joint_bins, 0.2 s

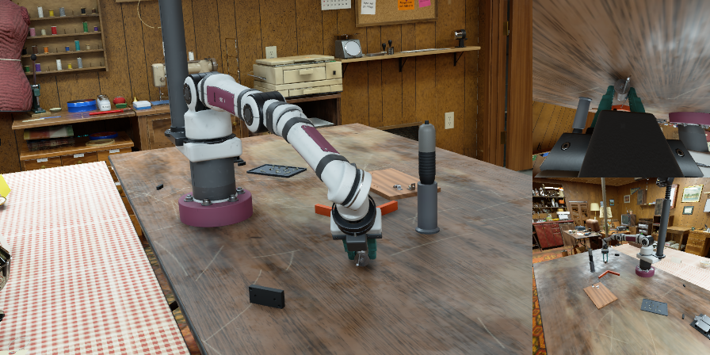R joints 82 87 26 -20 130 -13, 166 -418 20, 37 61 -71, -87 49 -3, 26. Camera -315 -1402 450, 29 92 -25, 95 -32 -7

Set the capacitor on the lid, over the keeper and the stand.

128 125 132 130 125 129 51
